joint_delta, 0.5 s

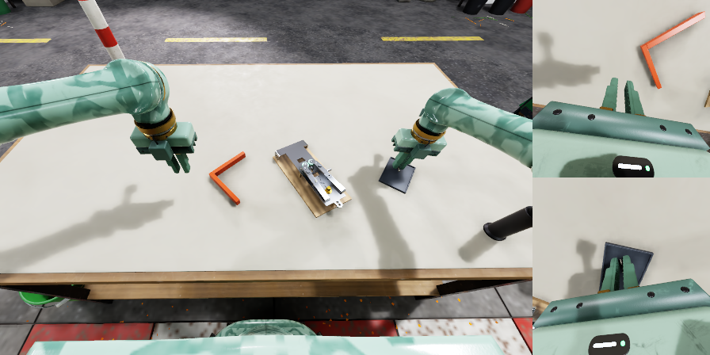R joints 80 49 -83 63 109 -90 51, 579 -417 15, 0 1 -100, -18 -98 -1, 9. L joints 95 45 -91 107 117 -104 95, 491 201 122, 0 0 -100, 1 -100 0, 14. Torso joints 260. Base. Camera 172 -1 524, 58 -1 -81, -1 -100 0

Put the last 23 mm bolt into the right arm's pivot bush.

R500500500500500499500491
